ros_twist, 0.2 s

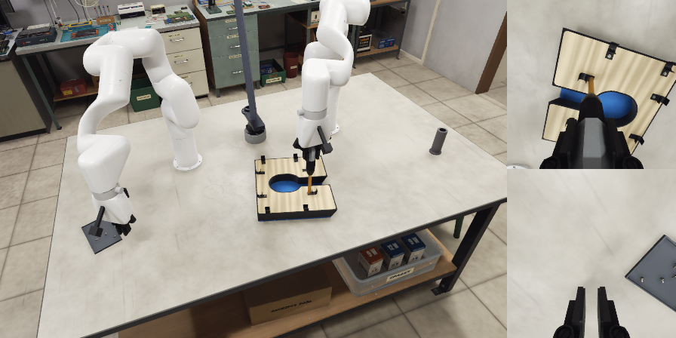R 456 -587 117, 1 0 -100, -57 -82 -1, 12. L 466 48 227, -1 0 -100, 0 -100 0, 29. Camera 1276 -384 923, -74 21 -64, 32 95 -6

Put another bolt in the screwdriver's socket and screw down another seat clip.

right_twist: {linear: {x: -0.030, y: -0.121, z: -0.010}, angular: {x: 0.00, y: 0.03, z: -1.45}}
right_gripper: {position: 0.012}
left_twist: {linear: {x: 0.000, y: 0.000, z: 0.000}, angular: {x: 0.00, y: 0.00, z: 0.00}}
left_gripper: {position: 0.001}
